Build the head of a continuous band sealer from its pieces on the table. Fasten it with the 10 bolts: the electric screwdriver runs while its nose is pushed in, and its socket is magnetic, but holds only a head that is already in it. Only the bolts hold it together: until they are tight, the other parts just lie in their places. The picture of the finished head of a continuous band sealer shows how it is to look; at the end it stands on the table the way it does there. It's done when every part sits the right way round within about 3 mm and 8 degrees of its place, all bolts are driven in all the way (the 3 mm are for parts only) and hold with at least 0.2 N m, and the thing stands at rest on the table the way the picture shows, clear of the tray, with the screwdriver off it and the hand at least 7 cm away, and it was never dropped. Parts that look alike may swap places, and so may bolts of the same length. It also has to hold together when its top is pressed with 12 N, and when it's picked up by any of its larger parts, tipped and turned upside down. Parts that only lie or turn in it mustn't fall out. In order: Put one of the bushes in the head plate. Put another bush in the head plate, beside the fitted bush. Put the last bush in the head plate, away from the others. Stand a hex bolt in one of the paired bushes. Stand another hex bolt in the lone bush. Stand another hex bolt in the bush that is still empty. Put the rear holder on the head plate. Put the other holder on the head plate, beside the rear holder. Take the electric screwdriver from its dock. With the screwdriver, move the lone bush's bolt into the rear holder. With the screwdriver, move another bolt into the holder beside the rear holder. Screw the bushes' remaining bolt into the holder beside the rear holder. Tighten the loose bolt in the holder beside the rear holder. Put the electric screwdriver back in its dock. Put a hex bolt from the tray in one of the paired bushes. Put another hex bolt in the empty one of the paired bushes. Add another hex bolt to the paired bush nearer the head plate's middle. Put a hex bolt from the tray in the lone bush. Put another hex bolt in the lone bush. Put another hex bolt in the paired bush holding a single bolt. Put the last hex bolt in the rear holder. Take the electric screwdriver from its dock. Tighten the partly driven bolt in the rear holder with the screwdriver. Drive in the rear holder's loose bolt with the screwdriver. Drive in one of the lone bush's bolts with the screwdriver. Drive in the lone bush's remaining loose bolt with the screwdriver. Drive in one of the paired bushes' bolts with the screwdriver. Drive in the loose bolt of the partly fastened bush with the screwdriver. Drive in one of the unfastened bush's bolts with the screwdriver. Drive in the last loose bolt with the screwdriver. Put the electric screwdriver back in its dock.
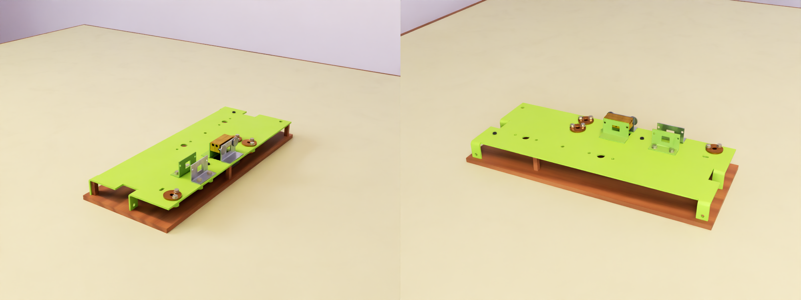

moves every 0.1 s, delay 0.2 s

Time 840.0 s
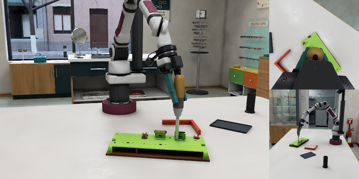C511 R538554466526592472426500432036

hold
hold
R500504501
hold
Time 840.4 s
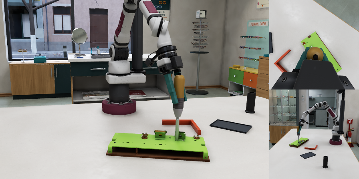C511 R538554466526592472426500432036

R500503500
hold
hold
hold
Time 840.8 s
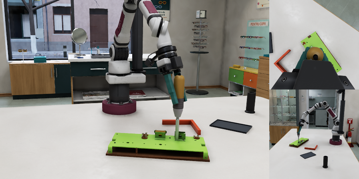C511 R538554466526592472427500432036

hold
hold
hold
R500503500500500500500
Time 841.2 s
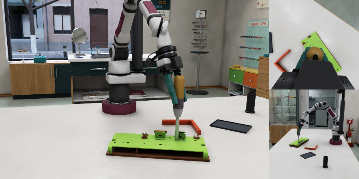C511 R538554466526592472427500432036

hold
hold
hold
hold
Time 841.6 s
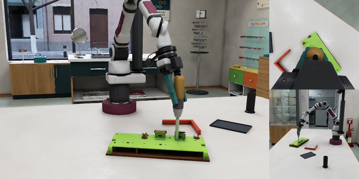C511 R538554466526592472427500432035

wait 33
R500502500
R501501500
R500500500
R500499501
R500498501
